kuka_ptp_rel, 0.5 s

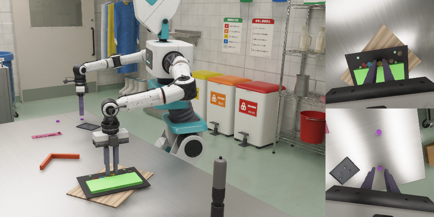R joints 71 43 -79 87 76 -88 44, 512 -243 805, 0 0 -100, 0 -100 0, 34. L joints 31 81 -41 83 83 -79 -78, 388 569 792, 0 0 -100, -97 -23 0, 20. Torso joints 330. Base. Camera 458 1838 1400, -20 -94 -27, -98 20 1

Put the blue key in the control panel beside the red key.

R: PTP_REL {A1 0.02, A2 -0.09, A3 -0.02, A4 -0.09, A5 -0.01, A6 -0.04, A7 0.00}
L: PTP_REL {A1 -0.37, A2 -0.18, A3 -0.19, A4 -0.23, A5 -0.14, A6 0.65, A7 -0.06}
L: GRIP(34.7)
